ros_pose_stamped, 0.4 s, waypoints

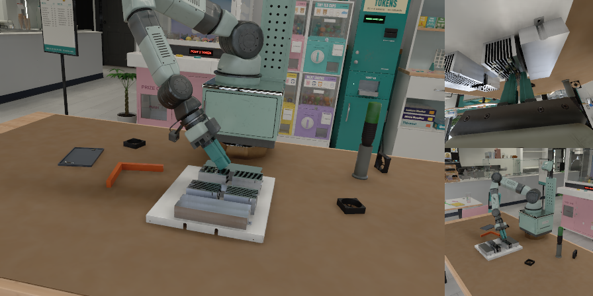R 337 0 77, 6 64 -77, -100 9 0, 11. Camera 1210 152 428, -93 -17 -33, -20 98 7
pose: {position: {x: 0.3367, y: 0.0004, z: 0.0772}, orientation: {x: -0.633, y: 0.695, z: 0.229, w: 0.252}}
gripper: {position: 0.0110}

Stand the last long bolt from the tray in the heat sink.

pose: {position: {x: 0.3585, y: -0.0315, z: 0.1016}, orientation: {x: -0.545, y: 0.773, z: 0.193, w: 0.260}}
